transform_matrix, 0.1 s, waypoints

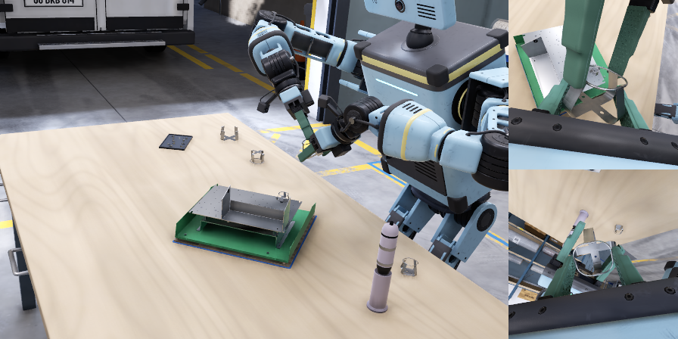R 445 35 1061, -12 70 -71, -62 -61 -49, 55. L 440 51 1021, 10 -70 -70, -99 -17 2, 65. Base. Camera 1233 1178 1546, -45 -81 -39, -89 46 6
right matrix: 0.772 -0.623 -0.124 0.445 -0.381 -0.610 0.695 0.035 -0.509 -0.489 -0.708 1.061; gripper: 0.055
left matrix: 0.132 -0.986 0.103 0.440 -0.692 -0.166 -0.702 0.051 0.710 0.021 -0.704 1.021; gripper: 0.065
base: 0.000 0.000 0.000

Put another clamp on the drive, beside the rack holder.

right matrix: 0.771 -0.626 -0.119 0.445 -0.386 -0.606 0.695 0.035 -0.507 -0.490 -0.709 1.062; gripper: 0.049
left matrix: 0.136 -0.985 0.104 0.440 -0.696 -0.170 -0.698 0.051 0.705 0.023 -0.709 1.021; gripper: 0.079
